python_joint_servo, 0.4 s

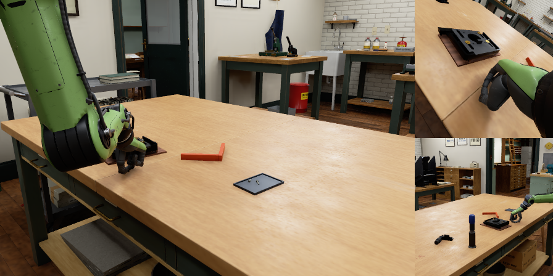R joints -8 13 98 -54 34, 448 -249 -4, 5 13 -99, 90 -44 -1, 0, tips 18 41 105, 20 54 107, 7 45 63, -10 43 56. Torso joints 768. Base. Camera -512 -427 389, 96 -6 -29, -6 -100 -1
arm.servo_j([-0.138, 0.221, 1.705, -0.944, 0.599])
arm.gripper.move(0.000)
arm.move_thumb(0.018, 0.041, 0.105)
arm.move_index(0.020, 0.054, 0.107)
arm.move_middle(0.007, 0.045, 0.063)
arm.move_ring(-0.010, 0.043, 0.056)
torso.move(0.768)
base.move(0.000, 0.000, 0.000)

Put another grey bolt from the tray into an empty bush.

arm.servo_j([-0.140, 0.226, 1.732, -0.968, 0.603])
arm.move_thumb(0.018, 0.042, 0.105)
arm.move_index(0.020, 0.052, 0.107)
arm.move_middle(0.007, 0.044, 0.068)
arm.move_ring(-0.010, 0.042, 0.059)
